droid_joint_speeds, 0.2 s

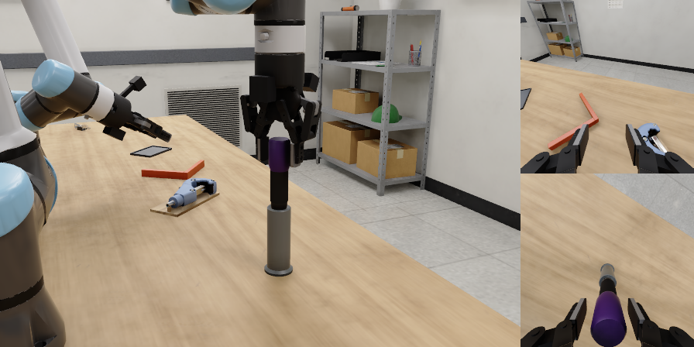R joints -10 -9 120 110 90 -40, 475 -354 967, 0 0 -100, 50 -87 0, 55. L joints 49 13 142 184 142 54, 379 139 905, 80 29 -53, 34 -94 0, 50. Camera 148 -1066 1163, 37 89 -29, 92 -38 0

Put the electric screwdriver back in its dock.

[0.00, -0.01, -0.01, -0.02, 0.00, 0.00, 0.35, 0.00, 0.00, 0.00, 0.00, 0.00, 0.00, 0.41]
